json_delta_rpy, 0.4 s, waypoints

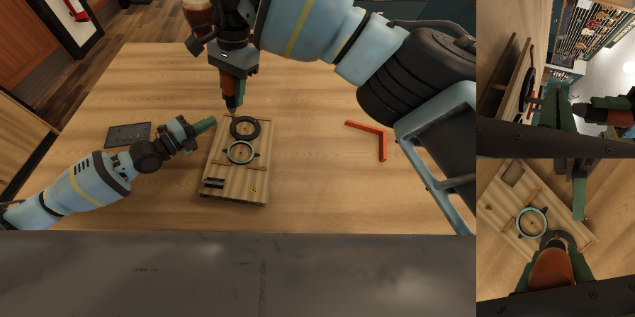R 560 20 182, -12 3 -99, 65 76 -6, 37. L 560 86 93, 62 -78 0, 0 0 100, 2. Base. Camera 201 1 473, 51 1 -86, 1 -100 0

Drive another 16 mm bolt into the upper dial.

{"right": {"position": {"x": -0.1, "y": -1.9, "z": -2.1}, "rotation": {"roll": -0.3, "pitch": 1.0, "yaw": -0.1}, "grip": 0.25}, "left": {"position": {"x": 0.3, "y": -0.3, "z": -0.1}, "grip": 0.00}}
